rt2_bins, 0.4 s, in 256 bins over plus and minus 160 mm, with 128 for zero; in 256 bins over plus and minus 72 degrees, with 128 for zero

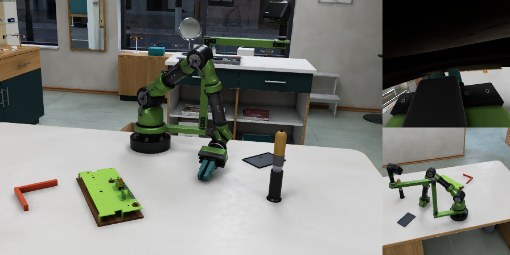R 295 252 21, 87 -25 -42, 28 96 0, 13. Camera 1586 345 612, -95 -10 -31, -12 99 4

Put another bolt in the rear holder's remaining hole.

0 128 128 125 128 128 128 255
